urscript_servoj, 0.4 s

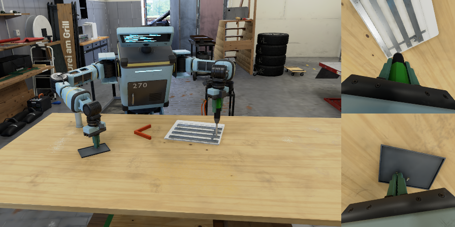R joints 114 59 -101 99 -96 74 1, 510 -352 15, 0 0 -100, 63 -77 0, 2. L joints 121 45 -83 84 90 -97 58, 583 296 175, 0 0 -100, -33 95 0, 33. Torso joints 365. Base. Camera 1881 -287 681, -91 23 -35, 25 97 -2
servoj([1.9913, 1.0297, -1.7661, 1.7200, -1.6682, 1.2986, 0.0228]) # right
rq_move(251) # right
servoj([2.1088, 0.7869, -1.4476, 1.4700, 1.5692, -1.6998, 1.0171]) # left
rq_move(179) # left
set_torso([0.365])
set_base([0.000, 0.000, 0.0000])

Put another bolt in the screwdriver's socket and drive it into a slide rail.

servoj([2.0180, 1.0402, -1.7484, 1.7356, -1.6500, 1.3376, 0.0219]) # right
rq_move(255) # right
servoj([2.0950, 0.7873, -1.4498, 1.4691, 1.5625, -1.6874, 1.0151]) # left
rq_move(255) # left
set_base([0.000, 0.000, -0.0002])
